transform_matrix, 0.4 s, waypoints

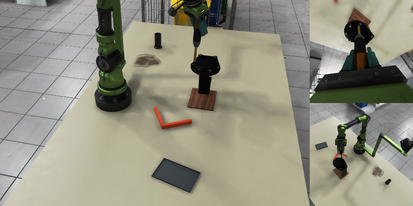R 369 72 361, 25 24 -94, -68 73 0, 35. Camera 465 -1109 898, -19 77 -61, 97 23 -1
matrix: -0.685 -0.684 0.249 0.369 -0.642 0.729 0.238 0.072 -0.344 0.003 -0.939 0.361; gripper: 0.035

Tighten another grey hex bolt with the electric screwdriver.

matrix: -0.703 -0.684 0.195 0.404 -0.657 0.729 0.192 0.055 -0.273 0.007 -0.962 0.359; gripper: 0.001
